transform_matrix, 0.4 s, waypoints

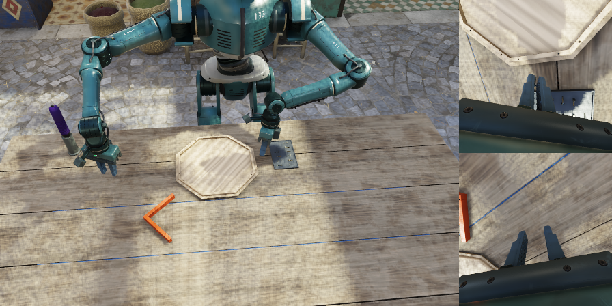R 487 -492 112, 0 0 -100, -35 -94 0, 30. L 401 58 62, 19 -15 -97, -90 36 -23, 6. Base. Camera 1289 -153 1064, -66 6 -75, 9 100 0
right matrix: 0.938 -0.345 0.000 0.487 -0.345 -0.938 -0.001 -0.492 0.000 0.001 -1.000 0.112; gripper: 0.030
left matrix: -0.382 -0.904 0.191 0.401 -0.922 0.357 -0.152 0.058 0.070 -0.235 -0.970 0.062; gripper: 0.006
base: 0.000 0.000 0.000

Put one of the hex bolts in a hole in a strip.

right matrix: 0.938 -0.346 0.000 0.487 -0.346 -0.938 0.000 -0.493 0.000 0.000 -1.000 0.112
left matrix: -0.558 -0.766 0.319 0.451 -0.708 0.640 0.297 0.009 -0.432 -0.060 -0.900 0.071; gripper: 0.000
